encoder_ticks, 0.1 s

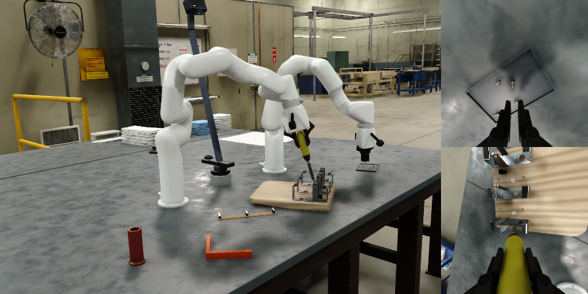R joints 24 9 36 113 -21 48 136, 373 128 221, 26 11 -96, -87 -41 -28, 33. L joints -29 15 -15 130 7 36 -65, 392 655 61, 1 0 -100, -27 -96 0, 11. Camera 1361 -1286 538, -71 68 -19, 69 72 -4
2321,2156,2461,3331,1814,2597,3599,33,1713,2214,1878,3527,2130,2457,1304,11

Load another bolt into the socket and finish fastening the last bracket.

2321,2155,2461,3331,1814,2597,3599,0,1713,2217,1875,3525,2128,2456,1308,11
